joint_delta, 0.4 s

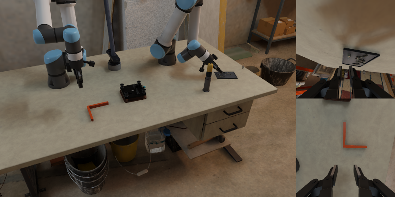R joints -6 -15 125 110 90 -96, 431 -327 961, 0 0 -100, 100 0 0, 40. L joints -38 25 152 222 110 -149, 430 640 826, 31 67 -68, -95 29 -15, 18. Camera 1672 -469 1715, -74 33 -59, 40 91 1

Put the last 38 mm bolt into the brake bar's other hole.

R501501499500501501500 L488597489614503478500
